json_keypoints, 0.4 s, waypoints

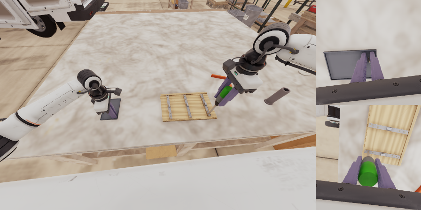R 405 -324 152, 1 2 -100, 100 -1 1, 37. L 458 209 15, 0 0 -100, -100 -6 0, 11. Base. Camera 141 -7 538, 56 -6 -82, -11 -99 0
{"right": {"points": [404.0, -326.8, 271.6, 376.3, -324.1, 151.5, 433.6, -324.8, 151.9]}, "left": {"points": [458.1, 208.9, 135.0, 442.7, 208.3, 15.0, 473.9, 210.0, 15.1]}, "base": [0.0, 0.0, 0.000]}

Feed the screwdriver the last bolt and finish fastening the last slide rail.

{"right": {"points": [404.0, -327.3, 267.6, 380.5, -324.2, 147.6, 427.8, -324.8, 147.6]}, "left": {"points": [458.3, 209.1, 134.0, 448.2, 208.8, 14.0, 468.4, 209.9, 14.0]}, "base": [-0.2, 0.0, 0.000]}
